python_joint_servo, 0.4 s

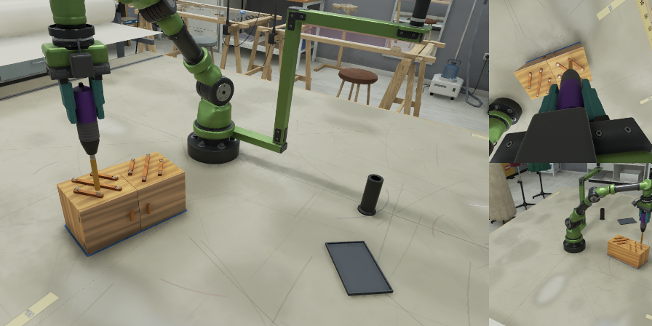R joints 19 34 45 57 -63 118 -86, 482 47 1066, 1 2 -100, 90 -43 0, 37. Camera 879 607 1348, -75 -42 -51, -52 85 6
arm.servo_j([0.323, 0.597, 0.790, 0.994, -1.098, 2.061, -1.505])
arm.gripper.move(0.037)

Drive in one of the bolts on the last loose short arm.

arm.servo_j([0.332, 0.593, 0.795, 1.014, -1.085, 2.041, -1.491])
arm.gripper.move(0.027)
